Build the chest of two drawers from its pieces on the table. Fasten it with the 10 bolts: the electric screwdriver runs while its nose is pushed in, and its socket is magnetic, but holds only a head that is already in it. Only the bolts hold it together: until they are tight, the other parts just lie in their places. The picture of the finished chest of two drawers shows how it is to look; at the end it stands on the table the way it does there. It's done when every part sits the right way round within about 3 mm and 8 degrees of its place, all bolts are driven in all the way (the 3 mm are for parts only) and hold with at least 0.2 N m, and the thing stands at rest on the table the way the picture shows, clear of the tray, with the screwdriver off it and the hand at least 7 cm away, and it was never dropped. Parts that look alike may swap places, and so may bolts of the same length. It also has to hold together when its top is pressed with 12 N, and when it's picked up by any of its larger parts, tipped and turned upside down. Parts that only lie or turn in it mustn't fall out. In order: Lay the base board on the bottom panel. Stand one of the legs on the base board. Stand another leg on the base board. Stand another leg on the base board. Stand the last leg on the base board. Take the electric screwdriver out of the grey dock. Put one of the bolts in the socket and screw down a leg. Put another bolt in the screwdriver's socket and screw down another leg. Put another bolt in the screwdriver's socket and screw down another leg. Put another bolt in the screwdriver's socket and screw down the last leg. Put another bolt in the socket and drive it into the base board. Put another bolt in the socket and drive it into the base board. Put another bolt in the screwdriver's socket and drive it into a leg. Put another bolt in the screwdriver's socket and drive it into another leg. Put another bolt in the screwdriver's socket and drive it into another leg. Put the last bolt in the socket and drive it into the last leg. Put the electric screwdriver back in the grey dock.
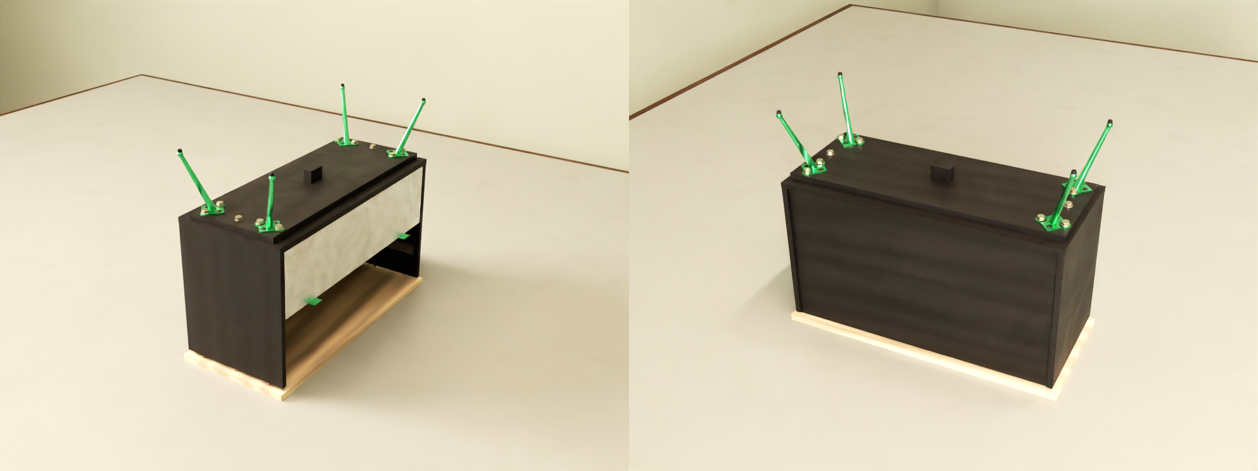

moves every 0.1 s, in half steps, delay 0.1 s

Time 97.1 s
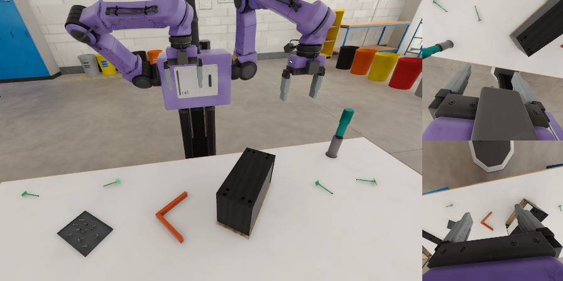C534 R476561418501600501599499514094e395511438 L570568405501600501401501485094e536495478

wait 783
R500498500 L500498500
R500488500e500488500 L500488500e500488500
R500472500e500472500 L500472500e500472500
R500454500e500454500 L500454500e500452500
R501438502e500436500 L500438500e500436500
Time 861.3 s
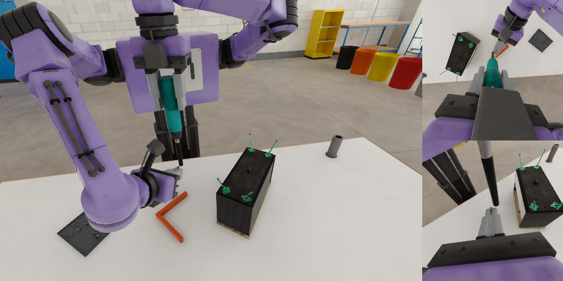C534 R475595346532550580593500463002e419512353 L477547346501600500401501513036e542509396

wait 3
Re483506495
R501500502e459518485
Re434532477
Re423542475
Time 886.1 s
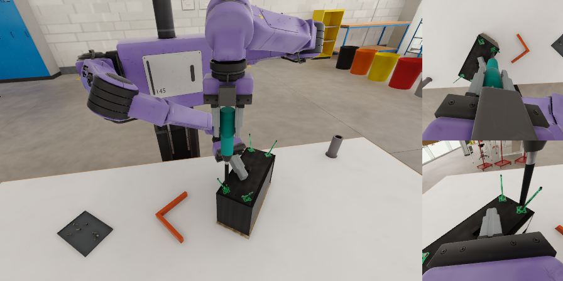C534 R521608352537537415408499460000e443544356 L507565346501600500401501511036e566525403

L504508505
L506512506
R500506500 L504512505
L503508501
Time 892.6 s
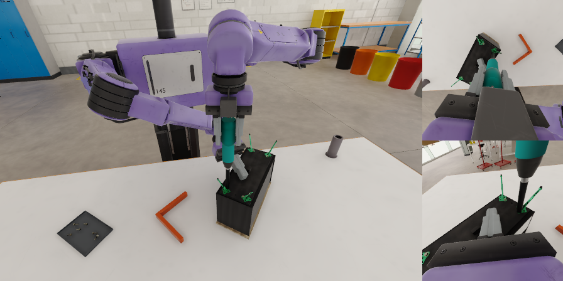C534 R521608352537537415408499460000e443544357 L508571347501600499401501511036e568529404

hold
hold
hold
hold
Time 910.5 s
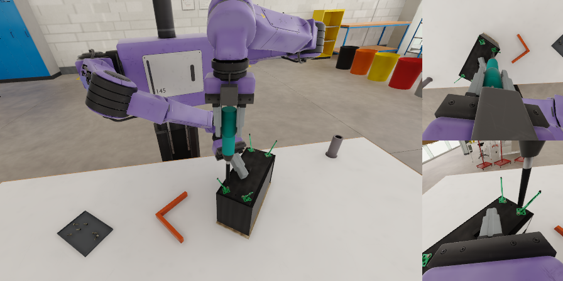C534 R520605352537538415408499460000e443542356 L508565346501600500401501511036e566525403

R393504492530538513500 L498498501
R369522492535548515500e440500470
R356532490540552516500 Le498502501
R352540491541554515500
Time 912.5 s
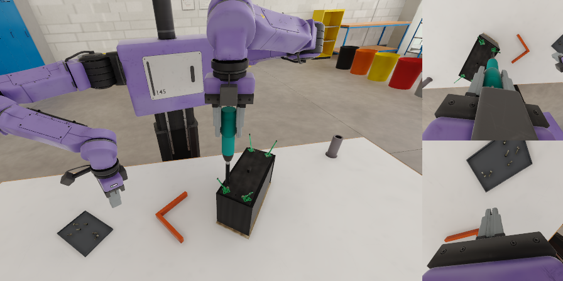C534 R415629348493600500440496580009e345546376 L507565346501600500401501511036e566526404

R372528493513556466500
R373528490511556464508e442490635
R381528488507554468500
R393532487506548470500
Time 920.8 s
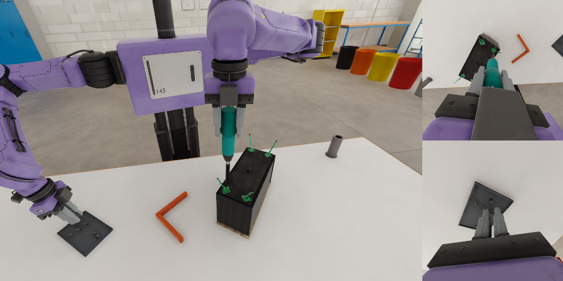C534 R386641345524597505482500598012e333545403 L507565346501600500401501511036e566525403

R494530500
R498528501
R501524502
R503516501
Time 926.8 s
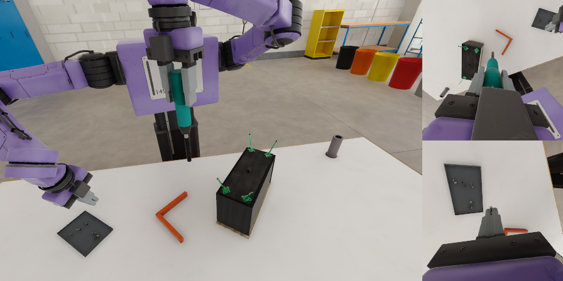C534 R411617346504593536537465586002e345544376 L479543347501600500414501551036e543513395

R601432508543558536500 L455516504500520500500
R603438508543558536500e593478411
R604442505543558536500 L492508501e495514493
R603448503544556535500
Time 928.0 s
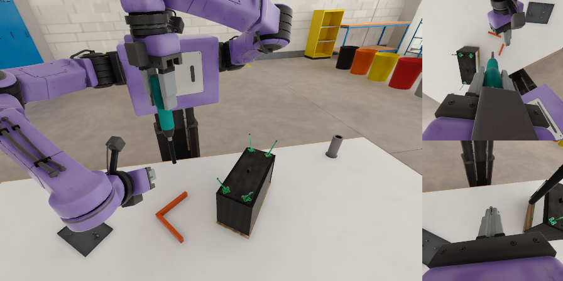C534 R458595347517554583597477495002e384537349 L473546347501600500419501558036e539516393

R593494498534548528500
R576498498530540523500
R553500500521530516500
R530500500
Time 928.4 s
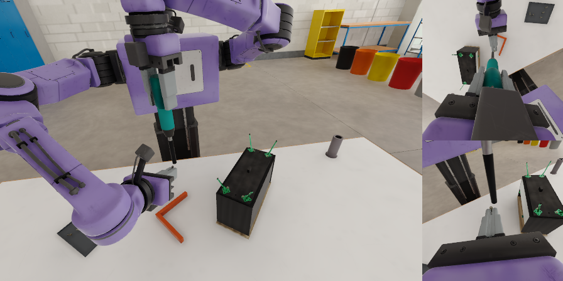C534 R473594346530542586595496469002e394539346 L473546347501600500419501558036e539515392

hold
hold
hold
hold
hold
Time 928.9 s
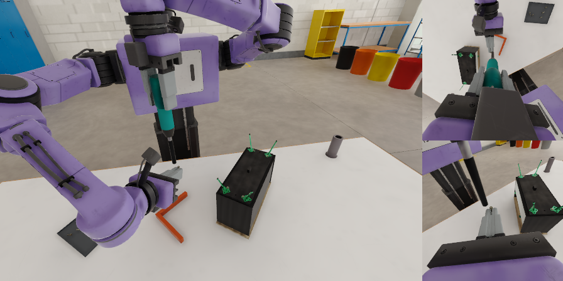C534 R475594346534540585593499463002e395540346 L473546347501600500419501558036e539515392

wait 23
L506502500
L513508500
L513514500500502500500
L511516500
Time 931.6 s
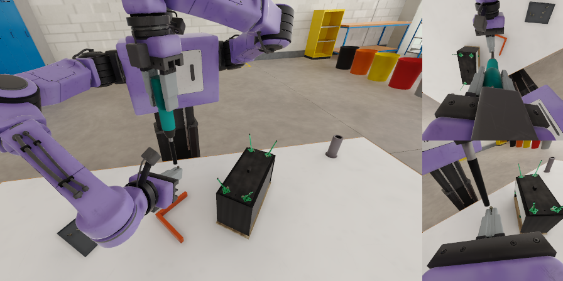C534 R475594346534540585593499463002e395540346 L474547347501600500419501558036e540516392

L507512502
R501498502 L503508501
hold
L501500502
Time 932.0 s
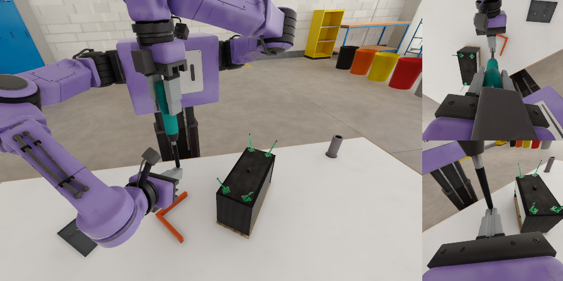C534 R475594346534540585593499463002e395540346 L475549347501600500419501559036e541517392

L501498502500496500500
R500498500 L501498502498492501500
L500500500498486501500
R501498502 L500500500500484500500
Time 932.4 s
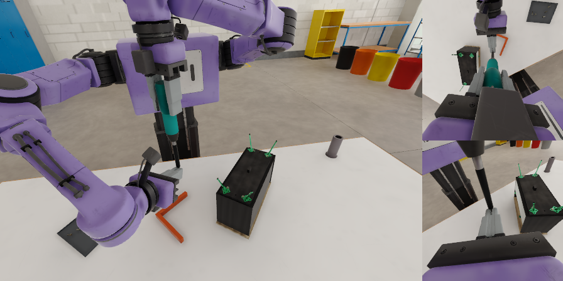C534 R475594346534540585593499463002e395540346 L475549347501600499418501557036e541517392

L500500500500492500500
R499496503 L501500502500504500500
R500496500 L501500502500516500500e501514496
L501500502500522500500
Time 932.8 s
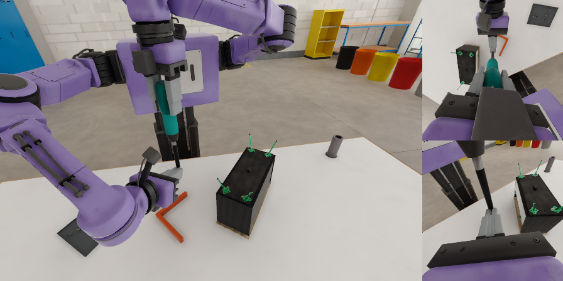C534 R475594346534540585593499463002e395540346 L475549347501600500416501554036e541516393

R500498500 L500500500500524500500
R498498501502500499500 L500500500500522500500
R498500501 L500500500500508500500
L500496500500496500500
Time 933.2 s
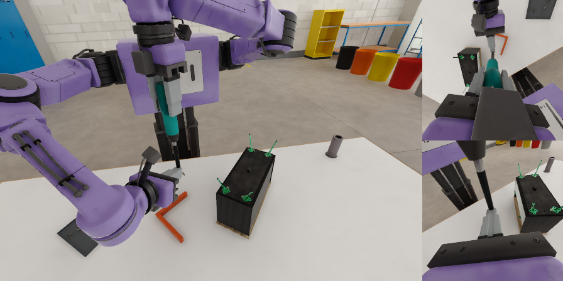C534 R475593346534540585593499463000e395540346 L475549347501600500423501564036e541519392

R501500502500500500500 L501498502500500500500
R501498502
hold
hold
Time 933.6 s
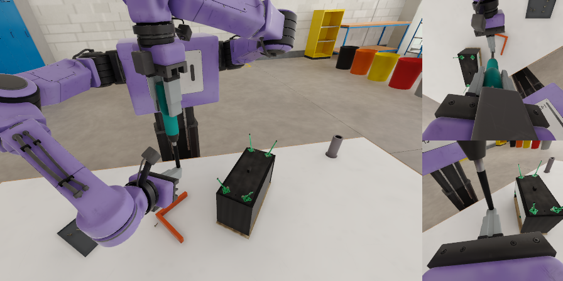C534 R475593346534539585593499463000e395540346 L475550347501600500423501564036e541518392

hold
hold
hold
hold
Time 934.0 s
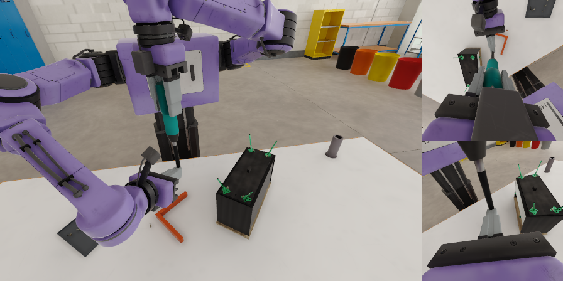C534 R475593346534539585593499463000e395540346 L476550347501600500424501564036e542518392

hold
hold
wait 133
R497498491
R489496470
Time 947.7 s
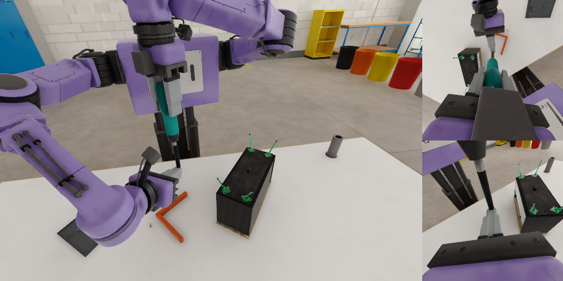C534 R475593346534539585593499463000e395540346 L476550347501600500424501564036e541518392

R479502461495494493500
R470518470484482480500
R462536490473468467500
R460548506464458458500
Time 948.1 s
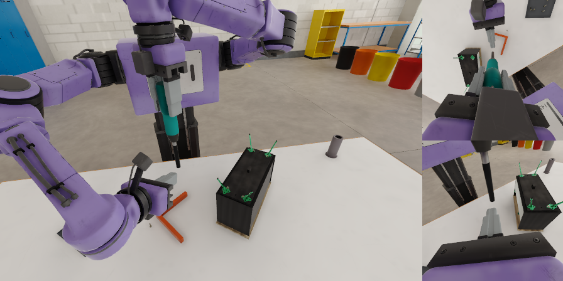C534 R472594341532541585594493468000e396540346 L476550347501600500424501564036e542518392

R458554513460452453500
R461554516459448451500e472520504
R461554516461446450500
R463554515463446452500
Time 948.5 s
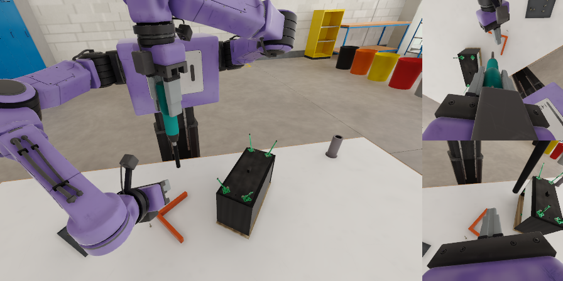C534 R466603343523552582594465496000e393542346 L476550347501600500424501564036e542519392

R463550515466444453500
R465550515466442453500
R464548513469440454500
R465544510469438454500e472524510
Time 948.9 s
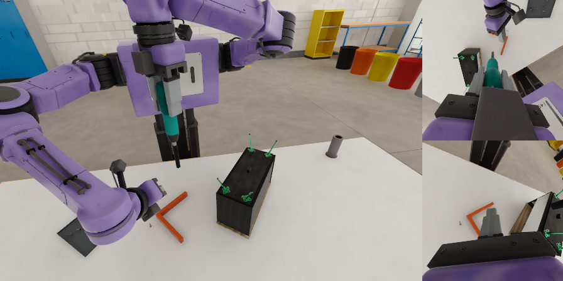C534 R459612346513564576574443536000e387546348 L475550347501600500424501564036e541519392

R465542508471436455500
R466540506474436456500
R468540505474434456500
R470538505476434458500
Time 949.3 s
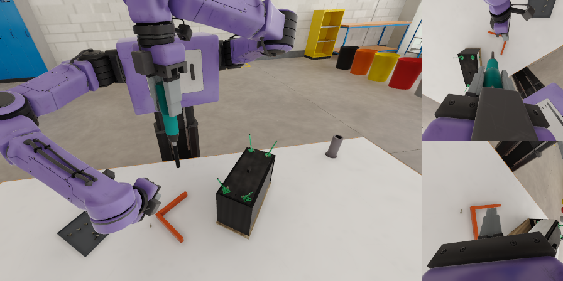C534 R454618347505572569546436562000e384549349 L475550347501600500424501564036e542518392

R474536503477432459500e474524511 L500496500
R474534503478432461500
R475532502478430461500
R477530502480428463500
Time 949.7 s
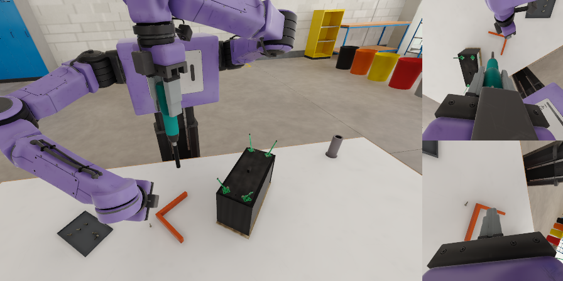C534 R449624348499580560505440580000e380553350 L476550347501600500424501564036e542519392

R477528500481428464500e478522514
R478526499481428466500
R480524499481428466500
R483524500484426467500
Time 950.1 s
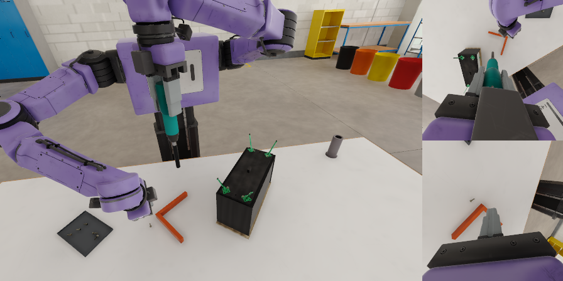C534 R446628347494586550463452579000e377556352 L475549347501600500424501564036e541518392

R487522498485424469500e481522513
R489520498485424471500
R490518497484424472500
R492516496484424474500
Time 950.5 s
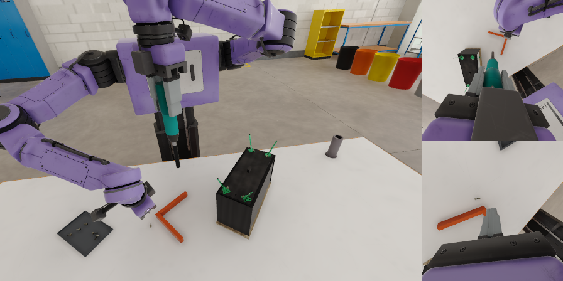C534 R443632347491592539427467560000e374559355 L475550347501600500424501564036e541518392

R492516496484424474514e482516515
R494514496485422476507
R496512495486422478495
R499510496486422479500e484514514
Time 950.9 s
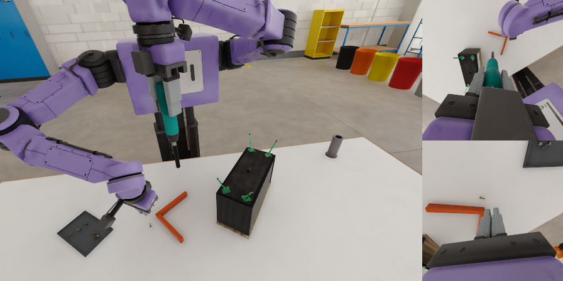C534 R442635346490596527405483526006e371561357 L475549347501600500424501564036e541518392

R501508496486422479507
R501506497485422482500
R503506497485422482505
R503508497486426484500e482512515
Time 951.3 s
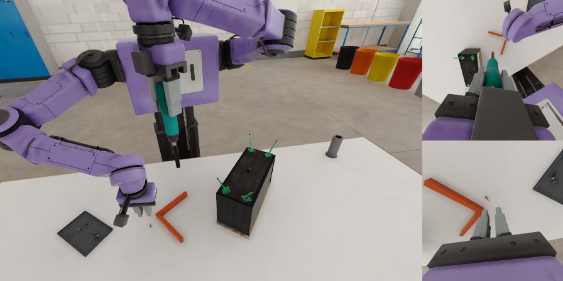C534 R442636345492598516401494485021e368563359 L475549347501600500424501564036e542518392

R504516499488438485500
R503532501492456490500
R503538501495474493500
R500530500
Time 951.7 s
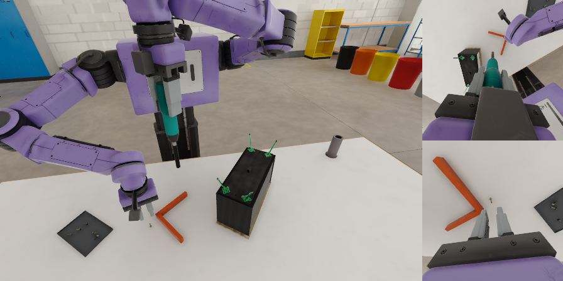C534 R443639345496600508411500454021e366565361 L475549347501600500424501564036e541518392

R500516500497496499504
hold
R501500502500500500497
R501500502500500500500
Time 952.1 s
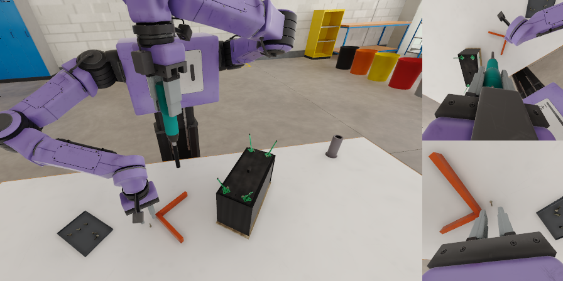C534 R443642345496600506413500451024e366567361 L475549347501600500424501564036e541518392

hold
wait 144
R500494500500496500500
R499480498500486500500
R501476496500478500500
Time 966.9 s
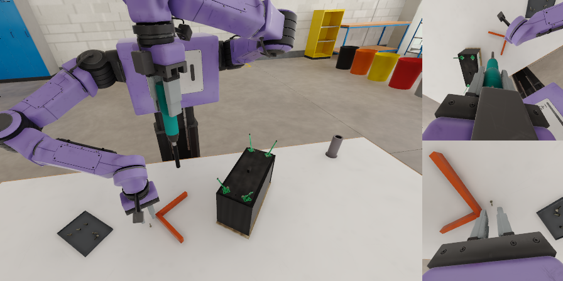C534 R443642345496600506413500451022e366567361 L475549347501600500424501564036e541518392

R501492496500478500500
R501514497500484500500e505512502
R500520500
R500514500
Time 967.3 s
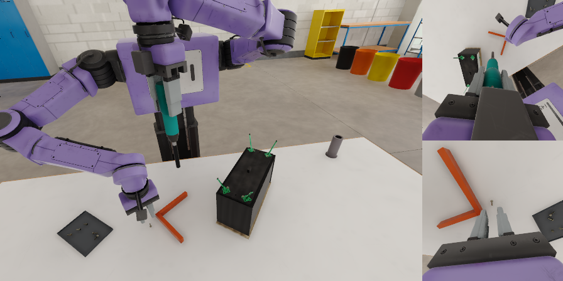C534 R443641344496600506419500442022e366566361 L475549347501600500424501564036e541518392

hold
hold
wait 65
R501500502500500500490
R501506502500508500500
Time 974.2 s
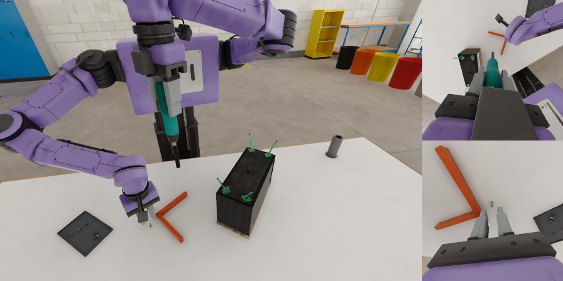C534 R443642344496600506419500441022e367567361 L475549347501600500424501564036e541518392

R501516502500518500497
R500524500500522500500
R500530500500520500500
R500528500500514500500
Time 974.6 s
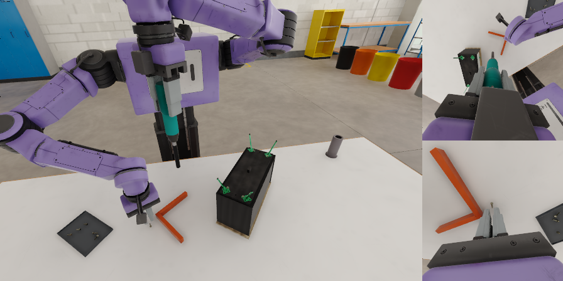C534 R443644344496600506416500447009e367568361 L475549347501600500424501564036e541518392

R501524502
R501516502
hold
hold
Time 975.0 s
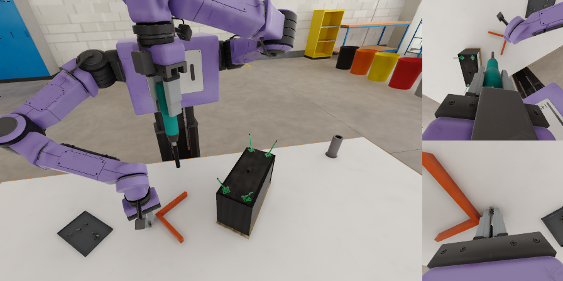C534 R443648344496600507412500452009e368569362 L475549347501600500424501564036e541518392

hold
R500502500500500500491
hold
hold
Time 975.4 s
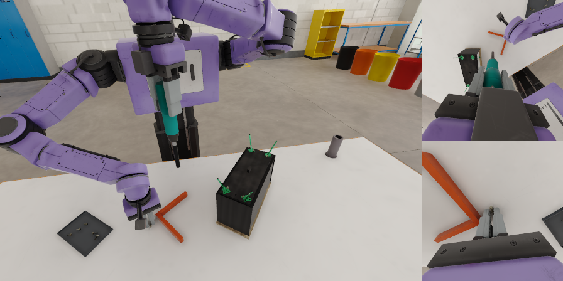C534 R443648344496600506412500452008e368569362 L475549347501600500424501564036e541518392

hold
R498502501
hold
hold
hold
